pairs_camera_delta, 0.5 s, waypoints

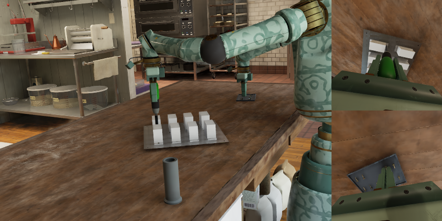R 430 -90 2082, 7 97 25, 44 -25 86, 2. L -44 -49 1444, 6 97 24, -6 -24 97, 34. Base. Camera 476, -7 -97 -25

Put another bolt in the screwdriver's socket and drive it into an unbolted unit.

R: position x=+0 y=+1 z=+0 grip=-2 | L: position x=+1 y=+5 z=+1 rotation rx=+0.1 ry=+0.1 rz=-0.2 grip=-33 | base forward=+0 left=+0 turn_left=+0.0
